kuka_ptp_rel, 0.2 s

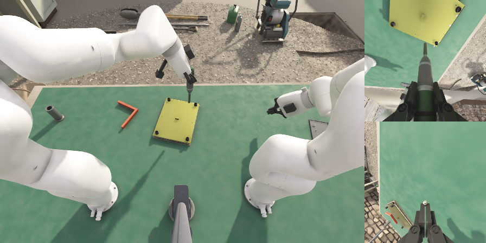R joints -18 -1 -16 144 45 50 -18, 418 -452 101, 27 48 -84, -70 -50 -51, 2. L joints 6 -3 31 116 27 49 123, 451 -42 300, 8 -45 -89, 98 18 0, 29. Camera -90 -1 795, 55 -1 -84, -2 -100 0

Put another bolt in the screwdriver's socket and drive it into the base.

R: PTP_REL {A1 1.87, A2 -0.39, A3 1.55, A4 1.18, A5 2.62, A6 1.25, A7 -12.61}
R: GRIP(0.0)
L: GRIP(0.3)
